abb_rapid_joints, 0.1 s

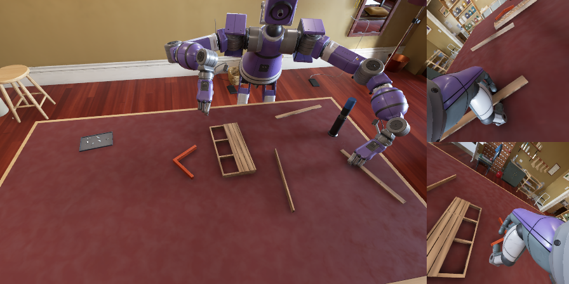R joints 98 71 -52 123 63 -81 47, 511 -277 175, -1 0 -100, 100 0 -1, 16, tips 17 25 106, 17 68 108, 7 43 74, -10 40 66. L joints 113 58 -103 50 140 -60 -85, 577 419 -4, 1 1 -100, -53 85 1, 18, tips 17 -23 107, 17 -70 108, 6 -43 74, -10 -40 66. Torso joints 325. Base. Camera 1266 -178 789, -68 -6 -73, -11 99 2
T_ROB_R: MoveAbsJ [97.8,71.0,-52.4,122.5,63.0,-81.1,47.4], vmax, fine, tool0;
T_ROB_R: g_MoveTo 15.6;
T_ROB_R: Set_thumb [17.0,25.1,106.4];
T_ROB_R: Set_index [17.1,68.3,107.6];
T_ROB_R: Set_middle [6.6,43.1,73.7];
T_ROB_R: Set_ring [-9.9,40.3,65.8];
T_ROB_L: MoveAbsJ [112.5,57.6,-103.1,49.5,139.8,-59.8,-85.1], vmax, fine, tool0;
T_ROB_L: g_MoveTo 18.5;
T_ROB_L: Set_thumb [17.2,-23.3,106.5];
T_ROB_L: Set_index [17.1,-70.4,107.6];
T_ROB_L: Set_middle [6.1,-43.2,74.0];
T_ROB_L: Set_ring [-9.9,-40.2,65.9];
Set_torso [325.3];
Set_base [0.0,0.0,0.0];

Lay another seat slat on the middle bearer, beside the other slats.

T_ROB_R: MoveAbsJ [97.9,70.9,-52.4,122.5,63.0,-81.1,47.4], vmax, fine, tool0;
T_ROB_R: g_MoveTo 15.9;
T_ROB_R: Set_thumb [17.0,25.0,106.4];
T_ROB_R: Set_index [17.1,68.4,107.6];
T_ROB_R: Set_middle [6.6,43.2,73.8];
T_ROB_R: Set_ring [-9.9,40.4,65.8];
T_ROB_L: MoveAbsJ [112.1,57.3,-103.0,49.0,139.9,-59.7,-85.4], vmax, fine, tool0;
T_ROB_L: g_MoveTo 18.7;
T_ROB_L: Set_thumb [17.1,-23.2,106.6];
T_ROB_L: Set_index [17.0,-70.4,108.1];
T_ROB_L: Set_middle [6.1,-43.3,73.8];
T_ROB_L: Set_ring [-9.9,-40.2,65.8];
Set_base [0.0,-0.2,0.0];
